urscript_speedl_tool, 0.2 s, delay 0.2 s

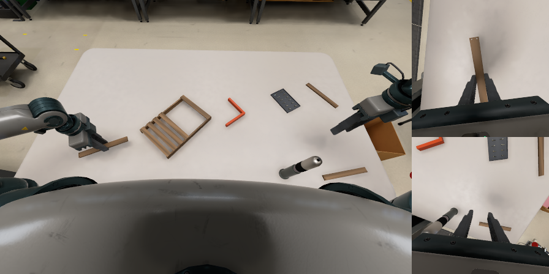R 492 479 253, 0 100 0, 97 0 23, 44. L -455 624 246, 0 100 0, -38 0 92, 24. Base. Camera 702, 0 91 42, 100 0 0

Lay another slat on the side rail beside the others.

speedl(in_tool([-0.158, 0.029, 0.114, 0.00, 0.01, -1.36]), a=5) # right
rq_move(168) # right
speedl(in_tool([-0.177, 0.102, -0.012, -0.01, 0.00, 0.65]), a=5) # left
rq_move(211) # left
set_base([0.000, 0.000, 0.00])
